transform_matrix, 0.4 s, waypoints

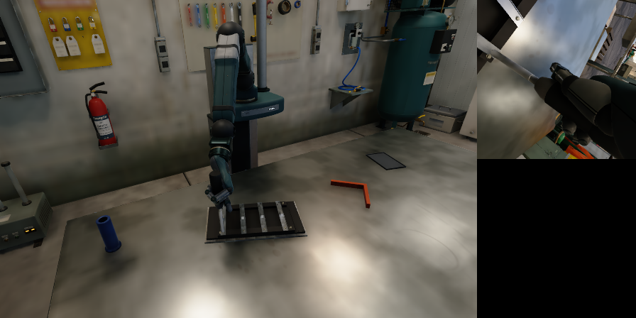R 645 -414 163, 22 -85 -47, 88 39 -29, 0, tips 66 96 77, 21 33 74, 5 32 70. Base. Camera 1212 -543 600, -81 35 -47, 42 91 -5
matrix: -0.432 0.875 0.219 0.645 0.349 0.386 -0.854 -0.414 -0.832 -0.292 -0.472 0.163; gripper: 0.000; thumb: 0.066 0.096 0.077; index: 0.021 0.033 0.074; middle: 0.005 0.032 0.070
base: 0.000 0.000 0.000

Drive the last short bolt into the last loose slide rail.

matrix: -0.436 0.873 0.220 0.644 0.341 0.387 -0.857 -0.414 -0.833 -0.298 -0.466 0.165; thumb: 0.065 0.095 0.080; index: 0.022 0.033 0.069; middle: 0.005 0.035 0.063
